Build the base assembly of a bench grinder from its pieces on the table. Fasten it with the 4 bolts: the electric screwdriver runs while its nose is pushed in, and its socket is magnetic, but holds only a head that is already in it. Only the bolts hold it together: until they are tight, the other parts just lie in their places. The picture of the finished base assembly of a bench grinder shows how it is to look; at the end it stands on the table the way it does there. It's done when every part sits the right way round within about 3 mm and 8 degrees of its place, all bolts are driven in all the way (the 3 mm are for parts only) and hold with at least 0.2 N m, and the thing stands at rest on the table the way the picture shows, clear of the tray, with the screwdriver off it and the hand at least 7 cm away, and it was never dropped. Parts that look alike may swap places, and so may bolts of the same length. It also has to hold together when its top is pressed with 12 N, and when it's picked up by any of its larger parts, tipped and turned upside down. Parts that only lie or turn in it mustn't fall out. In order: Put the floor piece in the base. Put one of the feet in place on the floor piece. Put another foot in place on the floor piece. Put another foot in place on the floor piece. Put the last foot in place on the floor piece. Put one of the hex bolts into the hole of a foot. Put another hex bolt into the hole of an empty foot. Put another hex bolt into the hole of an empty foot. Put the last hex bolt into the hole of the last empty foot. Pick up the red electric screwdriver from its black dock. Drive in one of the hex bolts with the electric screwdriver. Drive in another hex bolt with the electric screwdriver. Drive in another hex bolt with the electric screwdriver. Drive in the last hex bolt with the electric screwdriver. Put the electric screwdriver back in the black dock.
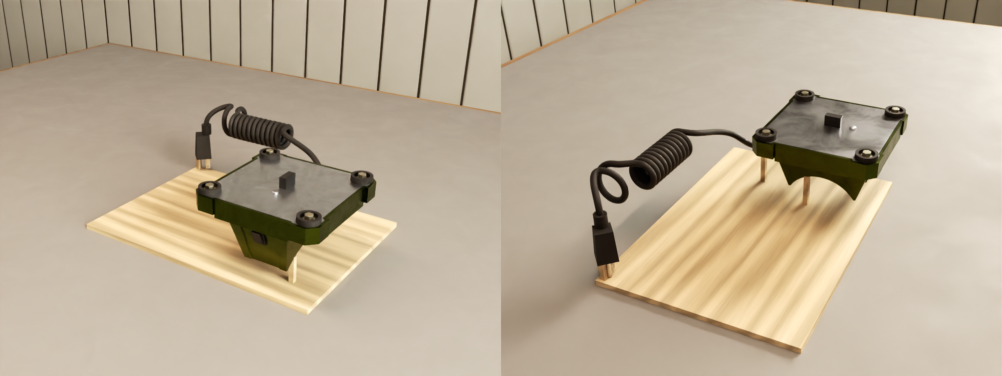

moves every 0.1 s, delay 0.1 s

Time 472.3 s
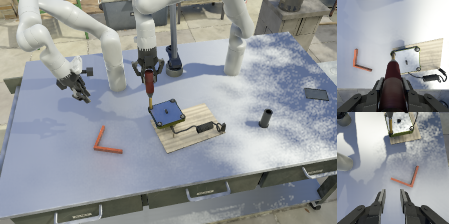C548 R412708461538592506519498402031e359615526 L481698475502598480598502518038e550610520

L499491499
L503486501
L508480503
L518482507
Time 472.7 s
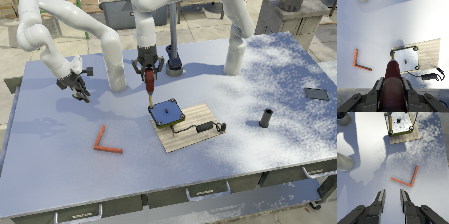C548 R412708461538592506519498402031e359615526 L483694475502598481598501518038e552609521

L528489510
L533496512
L532498512
L528501511
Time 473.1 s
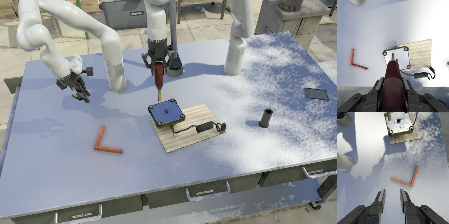C548 R412708461538592506519498402031e359615526 L495692480502598480598502518038e563601526

L522500508
L513499505
hold
hold
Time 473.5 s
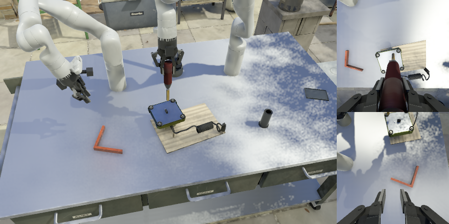C548 R412708461538592506519498402031e359615526 L501692482502598481598502518038e569598529

L500499500
hold
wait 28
L504500503
L508501506
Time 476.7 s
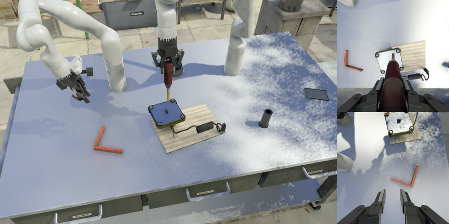C548 R412708461538592506519498402031e359615526 L502692482502598481598501518038e569598530

L511502509
L512503510
L510503508
L505503503
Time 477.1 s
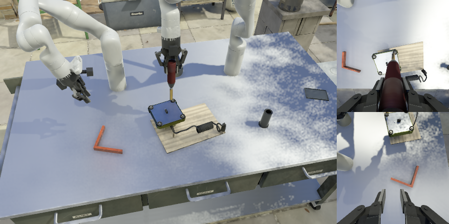C548 R412708461538592506519498402031e359615526 L506694486502598481598501518038e573596533

L501503501500500499500
L500504502
L498504503499500498500
L498505503498500497500
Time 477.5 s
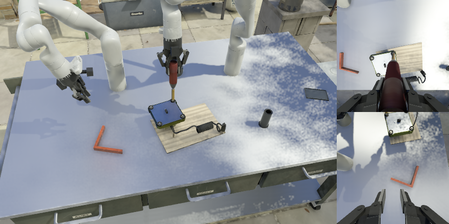C548 R412708461538592506519498402031e359615526 L507696487503598480598501518038e572596533

L497507504498500496500
L497507504498500496500
L498506503
hold
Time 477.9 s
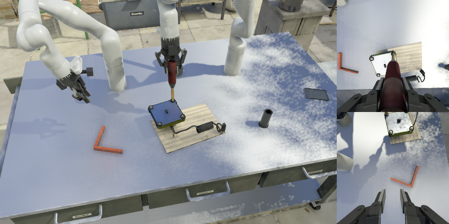C548 R412708461538592506519498402031e359615526 L505696488507597477598497518038e568597533

hold
L501505500
L503505498501500501500
L505505496502500502500
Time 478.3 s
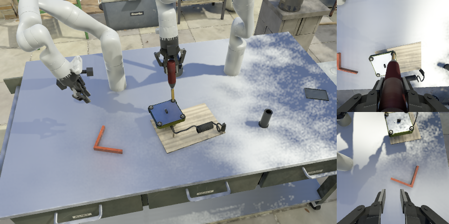C548 R412708461538592506519498402031e359615526 L505696488507597477598497518038e569597533

L507504495503500503500
L506504495503500503500
L504504497
hold
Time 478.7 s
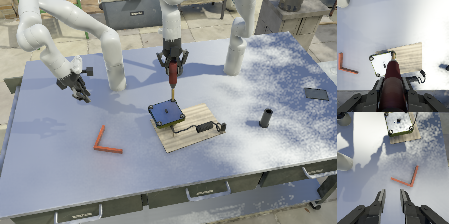C548 R412708461538592506519498402031e359615526 L507696486503598481598501518038e573596533

L501505500
hold
L501504499500499500500
L501504499
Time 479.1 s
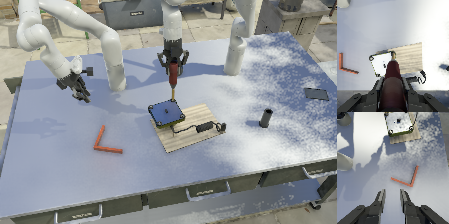C548 R412708461538592506519498402031e359615526 L507697486502598481598501518038e573596533

hold
hold
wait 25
L501505503498500500500
L500505510494500499500
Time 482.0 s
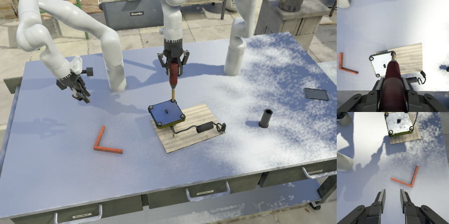C548 R412708461538592506519498402031e359615526 L507697486502598481598501519038e573596533

L499504515491500499500
L499505516491501499500
L500504513494501499500
L499503507
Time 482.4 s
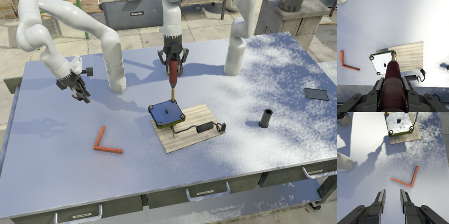C548 R412708461538592506519498402031e359615526 L507697492503595468598503518038e573593542

hold
L502503500
L502503497503500500500
L502502491507500500500
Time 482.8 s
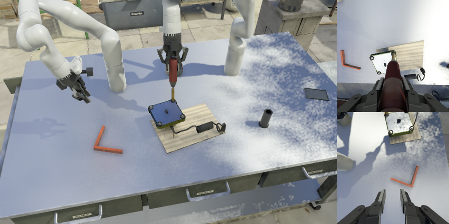C548 R412708461538592506519498402031e359615526 L507697492503594466598503518038e573593542

L501503486510499500500
L501503484511499500500
L501503487509500500500
hold
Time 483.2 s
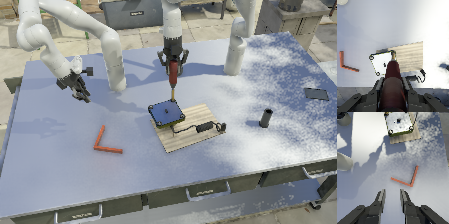C548 R412708461538593505519498402031e359615526 L507697487503598478598501519038e573596533

hold
hold
hold
hold
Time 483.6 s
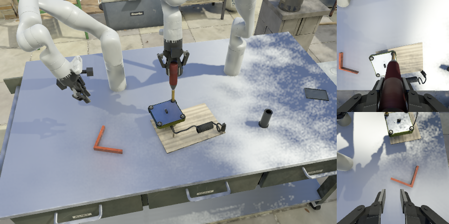C548 R412708461538593506519498402031e359615526 L507697486502598480598501519038e573596533

L501503500
hold
hold
hold
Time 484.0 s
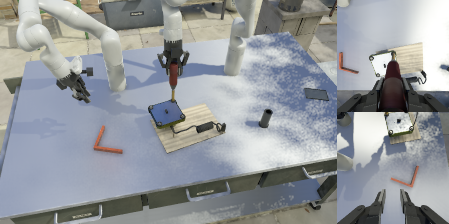C548 R412708461538592506519498402031e359615526 L507697486502598481598501519038e573596533

hold
hold
L501504500
L501505500
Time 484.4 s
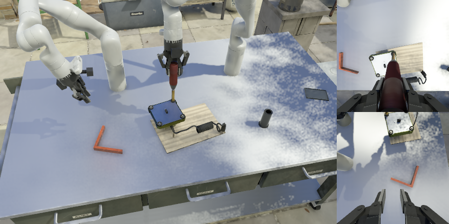C548 R412708461538592506519498402031e359615526 L507697486502598480598501519038e573596533

hold
L501505500
L501506501
hold
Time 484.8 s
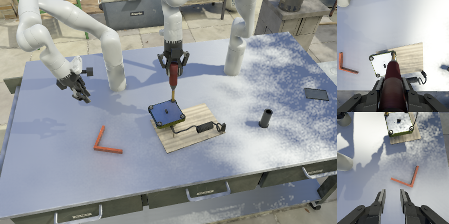C548 R412708461538592506519498402031e359615526 L507698486502598481598502519038e573596533

hold
L500505500
L500506500
hold
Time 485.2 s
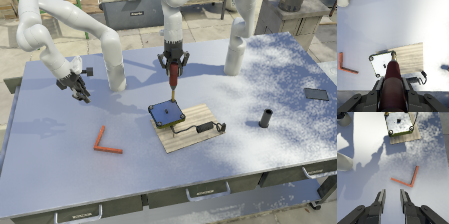C548 R412708461538592506519498402031e359615526 L507698486502598480598501519038e572596533

hold
L501506500
hold
hold
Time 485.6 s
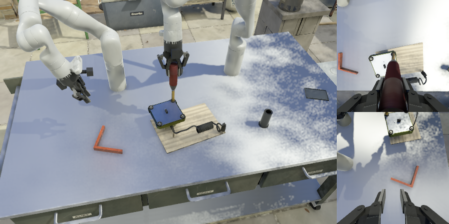C548 R412708461538592506519498402031e359615526 L507698486502598480598501519038e572596532

hold
L501506500
hold
hold
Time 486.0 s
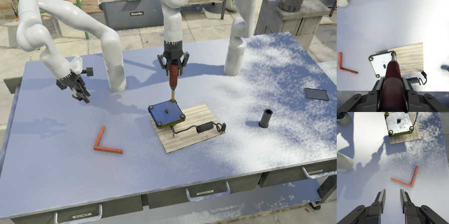C548 R412708461538592506519498402031e359615526 L507699486502598480598501519038e573596532

L501506500
hold
hold
hold
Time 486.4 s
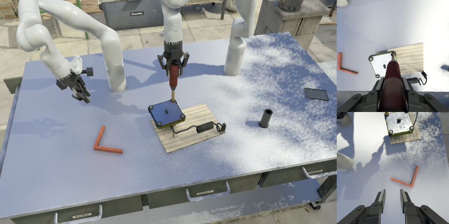C548 R412708461538592506519498402031e359615526 L507699486502598481598502519038e573596532

hold
hold
Le501502495
hold
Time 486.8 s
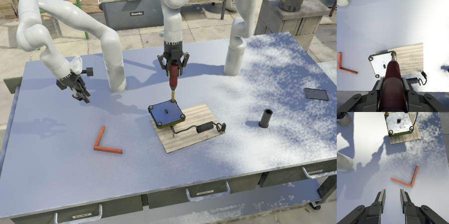C548 R412708461538592506519498402031e359615526 L507699486502598480598502519038e573596532

hold
hold
hold
L501506501
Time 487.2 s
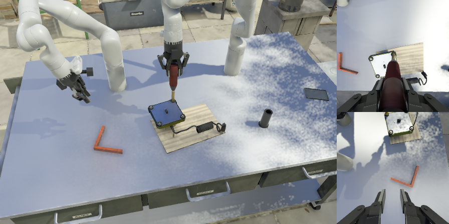C548 R412708461538592506519498402031e359615526 L507699486502598480598502519038e573596532

hold
hold
hold
hold
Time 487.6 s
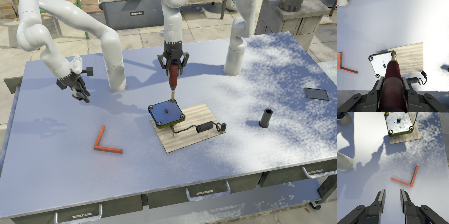C548 R412708461538592506519498402031e359615526 L507699486502598480598502519038e573596532

hold
hold
hold
hold
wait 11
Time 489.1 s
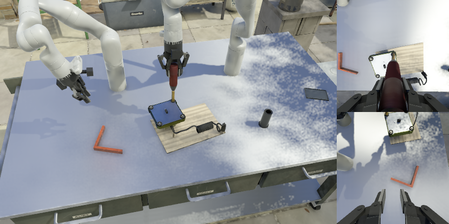C548 R412708461538592506519498402031e359615526 L507699486502598480598502519038e573596532

hold
hold
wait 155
L500505500
L500502500
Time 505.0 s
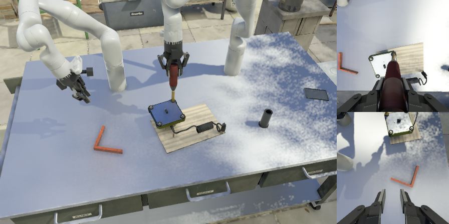C548 R412708461538592506519498402031e359615526 L507699486502598480598502519038e573596532

L500498500
L501494501
L502489501
L504483500501499499500
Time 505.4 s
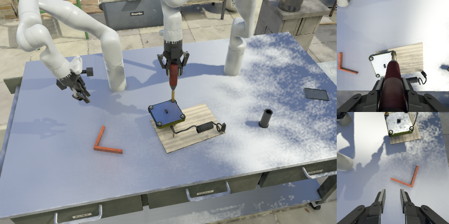C548 R412708461538592506519498402031e359615526 L507698486502598480598502519038e574596532

L510479499501496499500
L517481498500494500500
L527481496500490500500
L536482494500487500500
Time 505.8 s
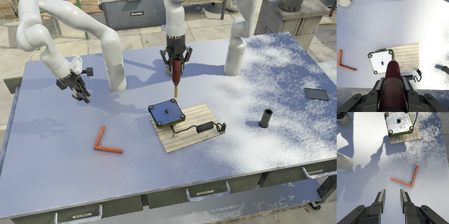C548 R412708461538592506519498402031e359615526 L513690486504598481597501525038e578594536

L545484493500485500500
L549486494500484500500
L550488494500483500500
L551491493500483499500
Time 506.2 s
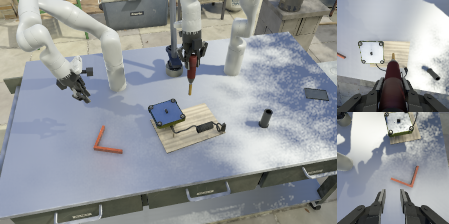C548 R412708461538592506519498402031e359615526 L532684483508598483589501546038e586590545

L551492492500483499500
L550494492500483500500
L551496492500483500500
L551498493501483499500
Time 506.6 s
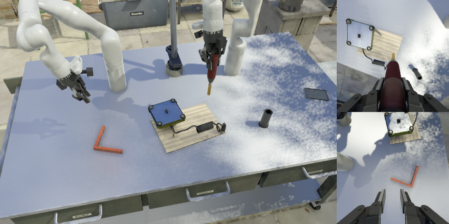C548 R412708461538592506519498402031e359615526 L553681480512598485575501566038e591588553

L551500493500483499500
L551500493500483500500
L553502493500483500500
L553502493500483499500
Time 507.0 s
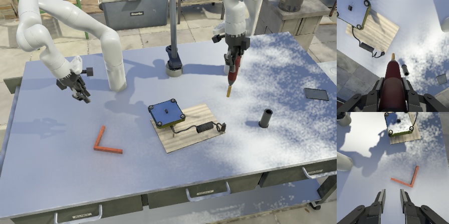C548 R412708461538592506519498402031e359615526 L575682478515598489556501583038e594588556

L552503493500483499500
L551505492500483500500
L550508492500483500500
L547510492500484499500
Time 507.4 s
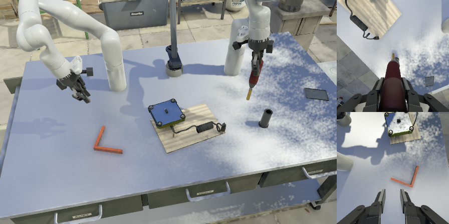C548 R412708461538592506519498402031e359615526 L597684475518598493533500594038e596588554

L543513494500485499500
L538514496499486500500
L530515498500489500500
L520513499500493500500
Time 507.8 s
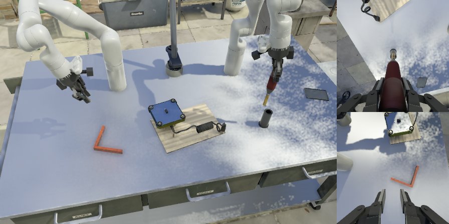C548 R412708461538592506519498402031e359615526 L614690473519598497512500599038e599589549

L509510500
L504506501
L500502500
hold
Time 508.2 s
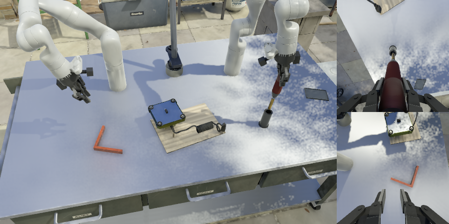C548 R412708461538592506519498402031e359615526 L618695473519598498508500600038e600590547

hold
hold
L500499500
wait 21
L500502500
L500507500
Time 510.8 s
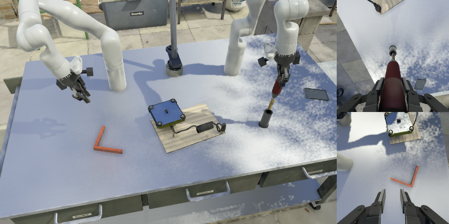C548 R412708461538592506519498402031e359615526 L618695473519598498508500600038e600590547

L500515499
L500521499
L500526498
L500528499
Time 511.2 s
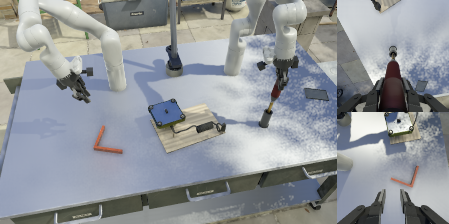C548 R412708461538592506519498402031e359615526 L618702472519598498508500600038e601591544

L500528499
L500527500
L499523501
L498517501
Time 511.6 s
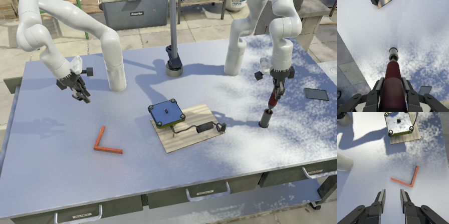C548 R412708461538592506519498402031e359615526 L618715472519598498508500600038e602592538

L499510500
L500506500
L500502501
hold
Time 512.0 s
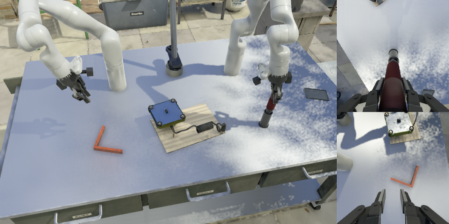C548 R412708461538592506519498402031e359615526 L618719472519598498508500600038e602593536

hold
hold
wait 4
L500500500
L500502500
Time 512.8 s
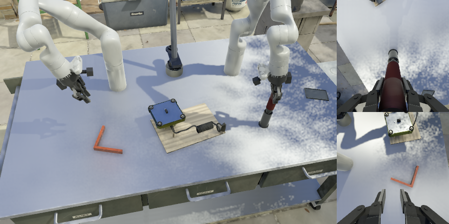C548 R412708461538592506519498402031e359615526 L618719472519598498508500600038e602593537

L500503500
L500503500
L500503500
L499504500
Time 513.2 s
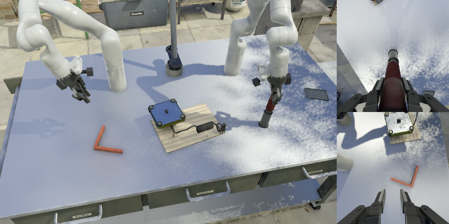C548 R412708461538592506519498402031e359615526 L618721473519598499508500600038e602594535

L500499500
hold
hold
hold
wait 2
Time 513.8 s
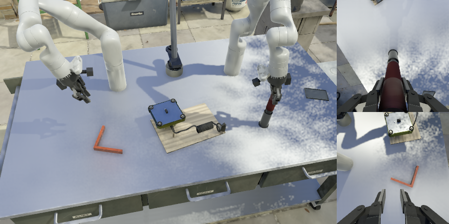C548 R412708461538592506519498402031e359615526 L618721473519598498508500600038e602593536

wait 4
L499500500500500500524
hold
hold
hold
L500500500
